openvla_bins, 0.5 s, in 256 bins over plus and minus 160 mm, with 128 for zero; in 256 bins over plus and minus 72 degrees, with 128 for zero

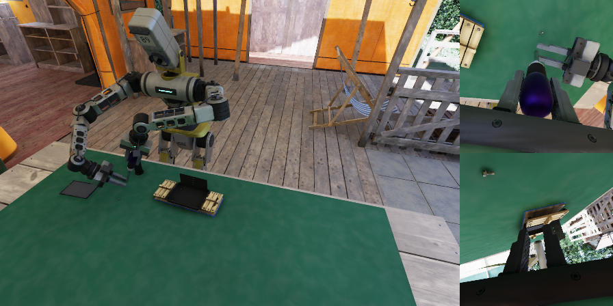R -491 136 1102, 80 45 41, 1 -68 73, 20. L -411 31 1004, -42 67 61, -91 -33 -26, 35. Base. Camera 852, 2 -81 -59

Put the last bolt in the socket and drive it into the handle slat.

94 109 121 113 108 135 46 180 107 108 126 133 122 0 128 128 128
